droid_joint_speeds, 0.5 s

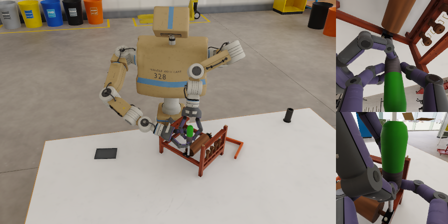R joints 66 11 -74 67 -25 16 145, 509 114 179, 19 95 -24, 98 -19 0, 23, tips 0 -20 129, 0 19 129. L joints 123 7 -119 92 -59 6 75, 504 104 201, 40 -5 -91, 19 98 3, 23, tips 0 21 145, 0 -18 145. Torso joints 447. Base. Camera 1480 51 1006, -83 -4 -56, -5 100 1

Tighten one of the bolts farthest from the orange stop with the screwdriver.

[0.00, 0.00, 0.00, 0.00, 0.00, 0.01, 0.00, 0.93, 0.000, 0.000, 0.000, 0.000, 0.000, 0.000, -0.01, 0.00, 0.00, -0.01, 0.00, 0.00, -0.01, 0.93, 0.000, 0.000, 0.000, 0.000, 0.000, 0.000, 0.000, 0.000, 0.000, 0.000]
